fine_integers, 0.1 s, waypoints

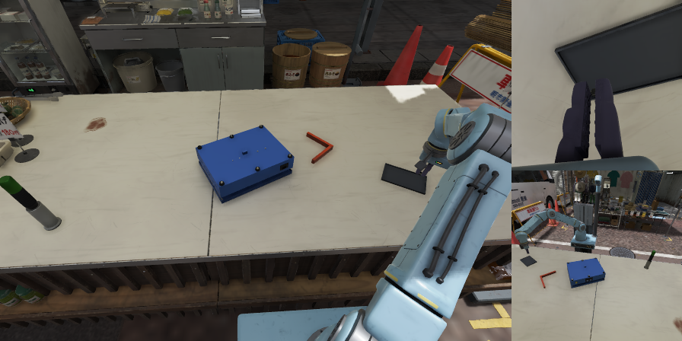R 565 -413 82, -1 -1 -100, 63 77 -1, 6. Base. Camera 20 180 681, 69 -4 -72, -6 -100 0
56524,-41273,8160,-10564,-29525,208,601,0,0,0

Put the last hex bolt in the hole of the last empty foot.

56539,-41293,8136,-10550,-29536,206,15,6,7198,0
